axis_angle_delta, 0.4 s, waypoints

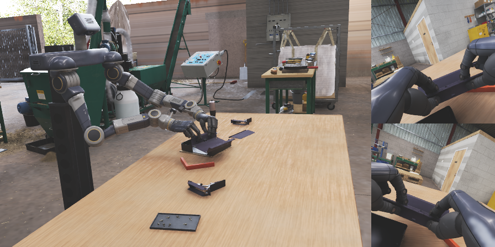R 679 -39 108, 59 19 -79, 80 -31 52, 0, tips 14 42 124, 21 54 126, 7 52 125, -10 43 56, -22 41 51. L 710 39 107, 30 -54 -79, -79 31 -52, 0, tips 17 -43 123, 25 -54 126, 8 -52 125, -10 -43 56, -22 -42 51. Base. Camera 1258 -1576 580, -37 90 -23, 93 37 -6

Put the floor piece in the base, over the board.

right position: -5.5 12.4 0.5; rotation: -0.01 -0.07 1.00 5.2; thumb: -0.1 2.6 -1.3; index: -0.1 -1.6 -0.7; middle: -0.3 -1.5 -0.8; ring: 0.0 0.0 0.0; little: 0.1 0.0 0.0
left position: -6.2 12.5 0.5; rotation: 0.00 -0.01 1.00 4.9; thumb: -0.4 -2.5 -1.2; index: -0.4 1.3 -0.6; middle: -0.3 1.4 -0.8; ring: 0.0 0.0 0.0; little: 0.1 0.1 0.1
base: 0.0 0.0 0.0
